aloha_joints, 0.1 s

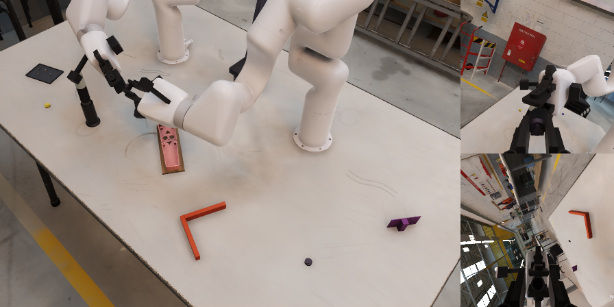R joints 46 -9 -29 138 102 53 -20, 495 -37 302, 29 93 -21, -42 -7 -91, 28. L joints 3 1 9 137 106 76 -115, 485 28 299, 17 -99 0, -89 -15 43, 19. Camera 933 750 1001, -49 -43 -76, -67 74 1
[0.047, 0.011, 0.152, 2.400, 1.849, 1.328, -2.005, 0.21, 0.811, -0.152, -0.506, 2.409, 1.776, 0.922, -0.345, 0.32]

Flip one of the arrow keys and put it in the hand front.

[0.050, 0.010, 0.154, 2.398, 1.855, 1.319, -2.004, 0.10, 0.812, -0.151, -0.504, 2.408, 1.780, 0.919, -0.348, 0.32]
